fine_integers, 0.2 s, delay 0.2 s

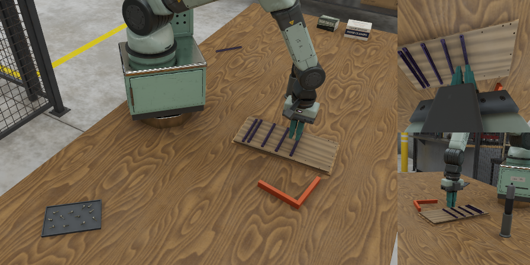R 287 369 58, 0 0 -100, 66 75 0, 9. Camera 1068 -148 809, -74 19 -65, 24 97 1
28723,36865,5831,11127,29336,50,933

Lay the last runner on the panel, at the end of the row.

21054,36735,8649,12323,28842,-12,966
